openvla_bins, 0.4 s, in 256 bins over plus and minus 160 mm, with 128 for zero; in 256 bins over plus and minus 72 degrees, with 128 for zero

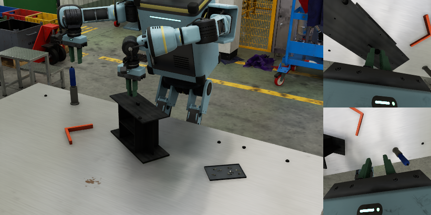R -405 -225 2048, -1 91 42, -87 -22 45, 34. L -125 -62 1832, 0 90 43, -86 -22 45, 16. Base. Camera 966, 1 -91 -42

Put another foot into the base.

128 128 128 128 128 128 79 114 153 117 128 128 128 30 128 128 128
